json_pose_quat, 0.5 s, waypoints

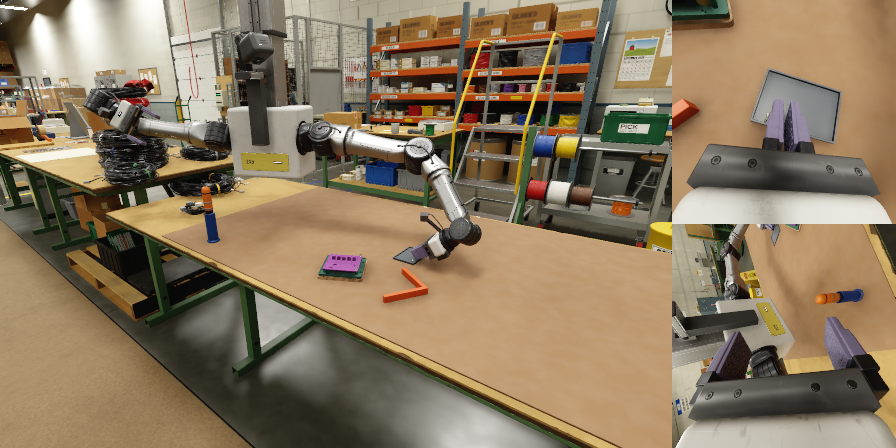R 365 -281 425, -20 84 -50, 44 -38 -82, 92. L 278 628 28, -20 -79 -58, -97 24 -1, 6. Base. Camera 1393 707 537, -89 -29 -35, -30 96 -2
{"right": {"position": [0.365, -0.281, 0.425], "rotation": [0.501, -0.829, -0.248, -0.028], "gripper": 0.092}, "left": {"position": [0.278, 0.628, 0.028], "rotation": [0.361, 0.545, -0.701, 0.285], "gripper": 0.006}, "base": [0.000, 0.000, 0.000]}

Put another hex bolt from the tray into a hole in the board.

{"right": {"position": [0.365, -0.280, 0.425]}, "left": {"position": [0.270, 0.621, 0.028], "rotation": [0.360, 0.546, -0.701, 0.283], "gripper": 0.007}}
